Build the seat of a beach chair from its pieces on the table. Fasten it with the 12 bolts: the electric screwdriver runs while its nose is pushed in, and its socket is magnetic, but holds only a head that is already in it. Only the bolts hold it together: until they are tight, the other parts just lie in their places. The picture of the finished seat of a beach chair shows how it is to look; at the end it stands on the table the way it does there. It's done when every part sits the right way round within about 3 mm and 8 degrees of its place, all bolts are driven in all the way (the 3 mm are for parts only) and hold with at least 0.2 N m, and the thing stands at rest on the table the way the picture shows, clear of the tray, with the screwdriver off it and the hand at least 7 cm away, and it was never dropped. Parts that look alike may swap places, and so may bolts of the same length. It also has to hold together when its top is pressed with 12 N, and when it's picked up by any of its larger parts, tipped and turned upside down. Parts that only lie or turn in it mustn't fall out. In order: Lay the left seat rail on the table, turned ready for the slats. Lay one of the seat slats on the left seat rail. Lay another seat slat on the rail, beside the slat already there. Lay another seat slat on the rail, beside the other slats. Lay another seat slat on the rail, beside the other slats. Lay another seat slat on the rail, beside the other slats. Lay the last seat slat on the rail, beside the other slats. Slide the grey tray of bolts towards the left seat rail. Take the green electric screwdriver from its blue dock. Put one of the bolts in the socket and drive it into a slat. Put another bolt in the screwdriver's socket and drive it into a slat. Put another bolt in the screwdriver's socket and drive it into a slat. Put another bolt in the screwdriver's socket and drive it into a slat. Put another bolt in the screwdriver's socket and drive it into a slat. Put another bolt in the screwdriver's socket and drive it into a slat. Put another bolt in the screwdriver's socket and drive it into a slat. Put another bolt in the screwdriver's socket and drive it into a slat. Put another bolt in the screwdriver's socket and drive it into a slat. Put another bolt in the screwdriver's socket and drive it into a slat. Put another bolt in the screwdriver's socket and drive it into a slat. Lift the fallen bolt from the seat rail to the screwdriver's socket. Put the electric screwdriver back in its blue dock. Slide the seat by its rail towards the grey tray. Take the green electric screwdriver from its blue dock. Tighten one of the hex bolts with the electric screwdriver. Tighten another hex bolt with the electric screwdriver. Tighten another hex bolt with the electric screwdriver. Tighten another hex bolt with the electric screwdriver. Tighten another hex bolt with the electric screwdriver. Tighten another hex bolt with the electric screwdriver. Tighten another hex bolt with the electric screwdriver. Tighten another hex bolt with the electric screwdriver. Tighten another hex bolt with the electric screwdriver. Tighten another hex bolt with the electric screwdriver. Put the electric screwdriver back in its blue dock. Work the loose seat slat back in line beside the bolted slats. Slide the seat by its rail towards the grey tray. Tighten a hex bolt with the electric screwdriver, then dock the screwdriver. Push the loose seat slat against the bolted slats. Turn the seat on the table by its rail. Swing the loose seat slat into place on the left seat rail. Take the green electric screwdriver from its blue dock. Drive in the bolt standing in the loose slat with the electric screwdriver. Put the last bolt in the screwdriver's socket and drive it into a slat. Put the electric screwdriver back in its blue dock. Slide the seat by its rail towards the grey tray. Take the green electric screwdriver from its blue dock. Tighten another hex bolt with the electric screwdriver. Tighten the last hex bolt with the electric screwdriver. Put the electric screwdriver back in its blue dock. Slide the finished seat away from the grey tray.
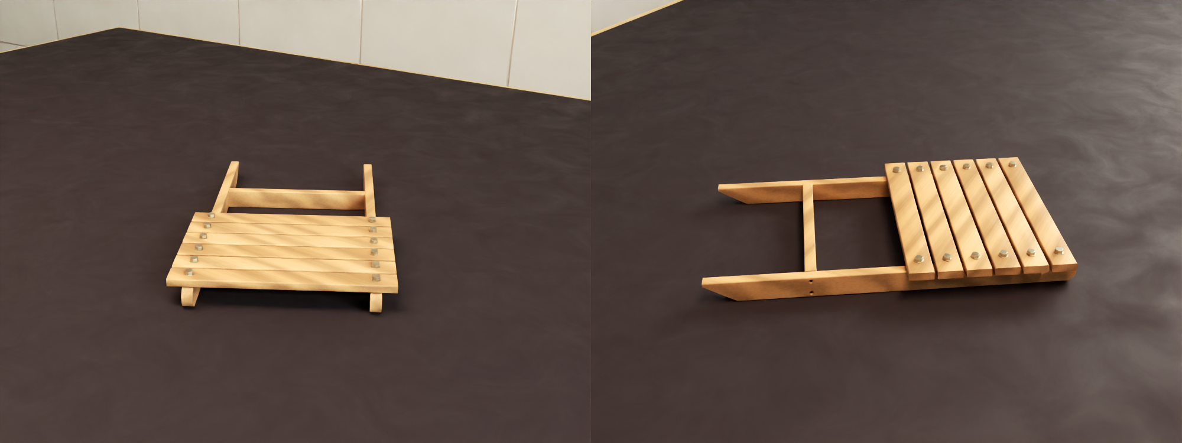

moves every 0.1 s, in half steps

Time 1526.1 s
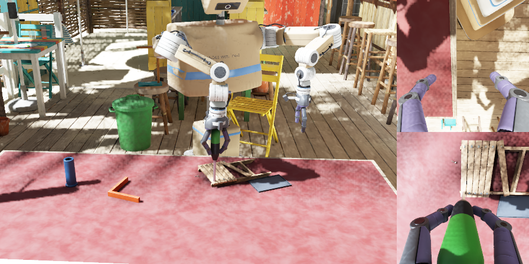C522 R518671619497600502594502535028t500477646i500522646e476575635 L616673694500600500499500600100t500558646i500442647e648580730

hold
hold
R499504503
hold
hold
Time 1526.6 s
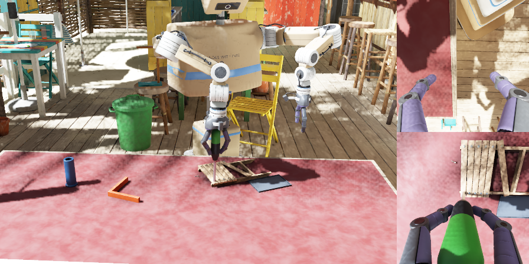C522 R518671619497600502594502535028t500477646i500522646e476575635 L616673694500600500499500600100t500558646i500442647e648580730

R497504502
hold
R498504504
R498504504
hold
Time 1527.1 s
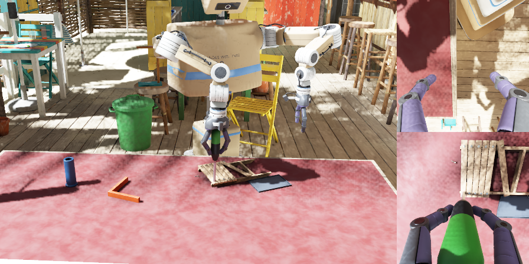C522 R518672619497600502594502535028t500477646i500522646e476575635 L616673694500600500499500600100t500558646i500442647e648580730

hold
hold
hold
hold
hold
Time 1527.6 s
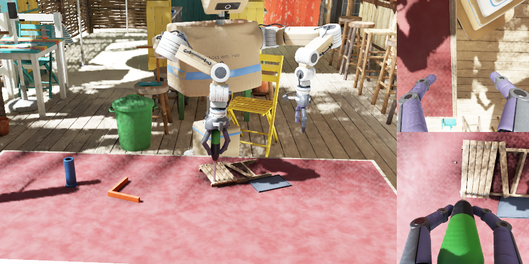C522 R518672619497600502593502536028t500477646i500522646e476575635 L616673694500600500499500600100t500558646i500442647e648580730

hold
hold
hold
hold
hold
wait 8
